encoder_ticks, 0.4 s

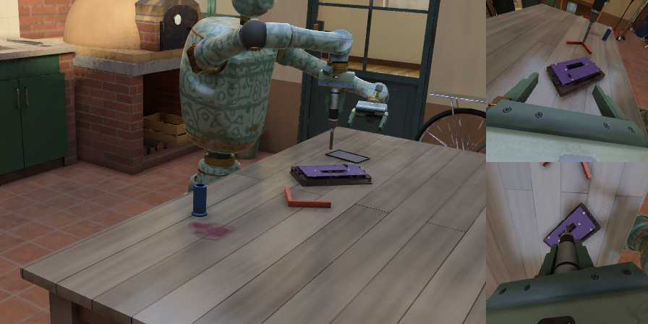R joints 124 26 -110 88 -99 99 -80, 538 -131 269, 1 0 -100, -96 -28 -1, 31. L joints 62 50 -61 89 -69 59 -87, 551 138 160, 14 -90 -41, -99 -16 0, 105. Torso joints 274. Base. Camera 1324 -1947 692, -50 81 -30, 84 54 5
3460,2347,801,3047,920,3179,1138,31,2757,2613,1351,3061,1261,2724,1053,105,274,0,0,2048

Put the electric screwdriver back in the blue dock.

3484,2474,792,3154,891,3200,1471,21,2757,2613,1351,3061,1261,2724,1053,105,274,0,0,2048
